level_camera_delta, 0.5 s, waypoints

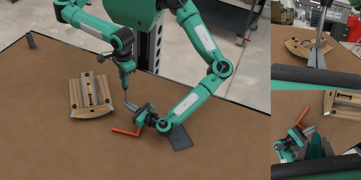R -49 757 776, 0 100 1, -53 -1 85, 34. L -41 922 773, -79 0 62, 62 0 79, 2. Base. Camera 1034, 0 73 69, 100 0 0

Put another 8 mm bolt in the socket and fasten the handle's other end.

R500499500500500500467 L500500500499500500510 B500500500
